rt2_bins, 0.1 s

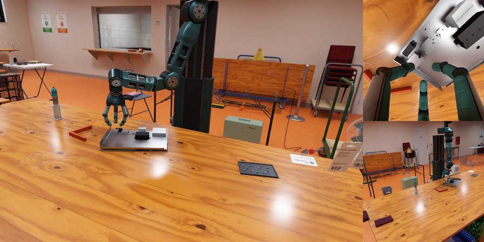R 262 -343 84, 10 -2 -100, 89 44 8, 44, tips 0 -30 152, 26 15 153, -26 15 152. Base. Camera 1263 180 494, -93 -17 -34, -19 98 5

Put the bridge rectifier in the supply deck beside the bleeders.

0 129 129 125 130 132 153 180 128 128 128 128 128 128 128 128 128 128 128 128
